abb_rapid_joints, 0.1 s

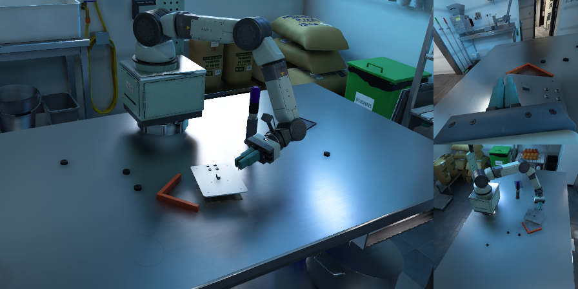R joints -33 78 -7 75 -64 83 -27, 520 16 100, 19 -96 -20, -98 -20 0, 6. Camera 1450 -645 749, -75 47 -46, 50 86 6
MoveAbsJ [-33.0,78.4,-7.0,75.4,-63.5,82.8,-27.3], vmax, fine, tool0;
g_MoveTo 6.1;

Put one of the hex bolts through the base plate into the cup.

MoveAbsJ [-33.7,80.2,-8.9,77.6,-67.8,79.0,-24.1], vmax, fine, tool0;
g_MoveTo 0.0;
